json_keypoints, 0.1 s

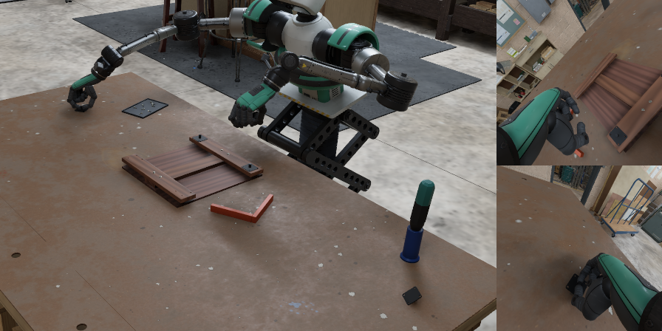R 707 -469 760, 15 15 -98, 71 -70 0, 0, tips 18 35 106, 19 54 108, 6 44 66, -10 42 59, -21 41 54. L 573 260 934, 1 0 -100, -97 26 -1, 9, tips 18 -30 107, 18 -64 107, 6 -44 74, -10 -40 66, -22 -39 59. Base. Camera 1708 1525 1714, -59 -65 -47, -76 65 5
{"right": {"points": [689.0, -486.9, 877.4, 699.9, -462.2, 760.1, 714.1, -476.3, 760.1], "thumb": [17.6, 35.4, 106.0], "index": [18.8, 54.3, 107.9], "middle": [6.4, 44.3, 66.4], "ring": [-9.9, 41.8, 59.1], "little": [-21.4, 40.9, 53.5]}, "left": {"points": [571.4, 260.6, 1053.6, 558.6, 264.1, 933.5, 586.4, 256.6, 933.8], "thumb": [17.8, -30.1, 106.5], "index": [18.0, -63.9, 107.5], "middle": [6.4, -43.7, 74.0], "ring": [-10.1, -39.7, 65.8], "little": [-21.5, -38.8, 59.1]}, "base": [0.0, 0.0, 0.000]}

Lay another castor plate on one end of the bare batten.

{"right": {"points": [690.9, -480.4, 903.9, 701.1, -455.5, 786.6, 715.7, -469.2, 786.6], "thumb": [18.3, 38.1, 105.1], "index": [19.8, 51.9, 106.5], "middle": [6.4, 44.4, 66.4], "ring": [-10.0, 41.7, 59.1], "little": [-21.0, 40.9, 53.5]}, "left": {"points": [571.2, 260.8, 1053.8, 558.2, 264.3, 933.6, 586.4, 256.7, 933.9], "thumb": [17.8, -30.2, 106.5], "index": [18.0, -63.8, 107.4], "middle": [6.3, -43.9, 73.6], "ring": [-10.1, -39.8, 65.8], "little": [-21.4, -39.0, 58.6]}, "base": [0.0, -0.2, 0.000]}
